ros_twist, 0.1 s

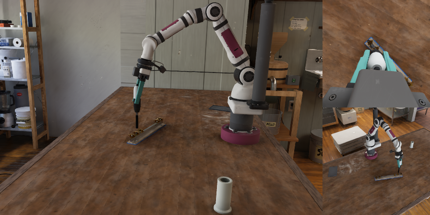R 461 97 181, 23 10 -97, 37 -93 -1, 30. Camera 251 1308 470, 8 -96 -25, -100 -9 2

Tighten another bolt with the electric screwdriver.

twist: {linear: {x: 0.011, y: 0.031, z: -0.004}, angular: {x: -0.13, y: -0.01, z: 0.00}}
gripper: {position: 0.020}
